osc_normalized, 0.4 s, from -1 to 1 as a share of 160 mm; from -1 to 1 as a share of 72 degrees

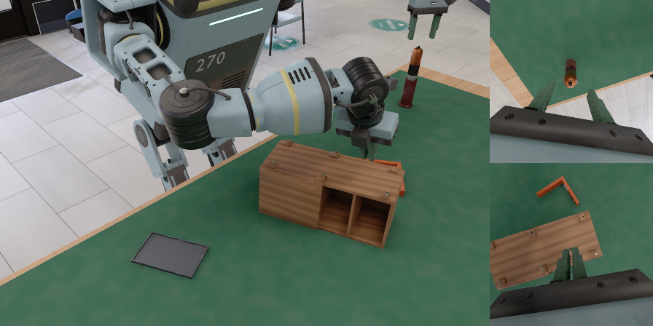R 555 3 219, -4 39 -92, 96 26 7, 6. L 314 656 254, 0 0 -100, -57 -82 0, 62. Base. Camera 945 -726 752, -59 56 -58, 69 72 -1

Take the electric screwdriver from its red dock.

[0.142, 0.436, -0.184, 0.095, 0.093, -0.035, 1.00, 0.000, 0.000, 0.000, 0.000, 0.000, 0.000, -0.13, 0.000, 0.000, 0.000]
